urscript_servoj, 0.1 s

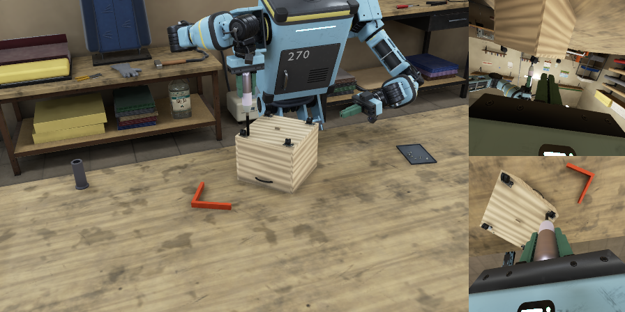R joints 126 65 -88 100 98 -103 32, 472 -392 1091, 0 0 -100, 7 -100 0, 32. L joints 60 27 -51 98 103 -39 124, 494 -43 965, 13 -98 -16, 99 13 0, 2. Torso joints 447. Base. Camera 1840 -810 1622, -85 23 -47, 28 96 -5
servoj([2.1983, 1.1404, -1.5392, 1.7437, 1.7182, -1.7980, 0.5586]) # right
rq_move(180) # right
servoj([1.0433, 0.4628, -0.8844, 1.7189, 1.7951, -0.6786, 2.1630]) # left
rq_move(251) # left
set_torso([0.447])
set_base([0.000, 0.000, 0.0000])

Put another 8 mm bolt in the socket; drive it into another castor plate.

servoj([2.2005, 1.1409, -1.5366, 1.7399, 1.7225, -1.8041, 0.5564]) # right
rq_move(255) # right
servoj([1.0423, 0.4633, -0.8845, 1.7197, 1.7953, -0.6783, 2.1626]) # left
rq_move(255) # left
set_base([0.000, 0.000, -0.0001])
